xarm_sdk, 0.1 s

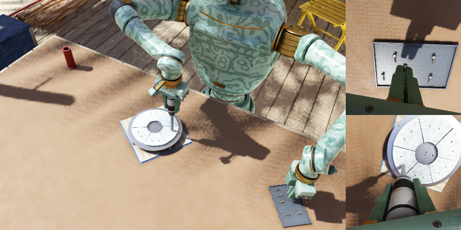R 510 -46 174, 0 1 -100, 1 -100 -1, 33. L 543 441 41, 2 -3 -100, 89 45 0, 2. Base. Camera 1157 340 976, -57 -34 -75, -51 86 0
right.set_servo_cartesian([510.5, -46.1, 174.4, -179.5, -0.2, 0.4])
right.set_gripper_position(252)
left.set_servo_cartesian([543.3, 440.8, 40.7, 179.9, 2.2, 116.8])
left.set_gripper_position(19)
base.move(0.0, 0.0, 0.0)

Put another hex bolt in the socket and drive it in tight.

right.set_servo_cartesian([511.1, -46.0, 169.4, -179.6, 0.0, 0.4])
right.set_gripper_position(175)
left.set_servo_cartesian([540.8, 427.0, 45.2, 180.0, 5.5, 108.7])
left.set_gripper_position(42)
